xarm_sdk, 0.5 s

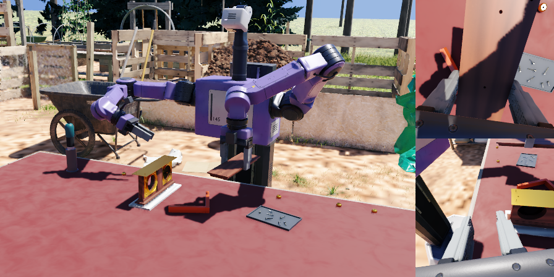R 380 -228 165, -23 86 -46, 95 31 10, 36. L 460 168 149, 0 0 -100, 8 100 0, 73. Base. Camera 1642 650 593, -86 -43 -27, -45 89 2
right.set_servo_cartesian([380.3, -228.2, 164.7, 167.9, -61.8, 118.8])
right.set_gripper_position(324)
left.set_servo_cartesian([459.6, 167.7, 148.6, 179.8, -0.3, 175.3])
left.set_gripper_position(657)
base.move(0.0, 0.0, 0.0)

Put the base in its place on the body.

right.set_servo_cartesian([394.4, -293.3, 113.9, 183.0, -54.9, 85.1])
left.set_servo_cartesian([446.0, 48.4, 170.2, 180.4, -0.3, 181.7])
left.set_gripper_position(543)
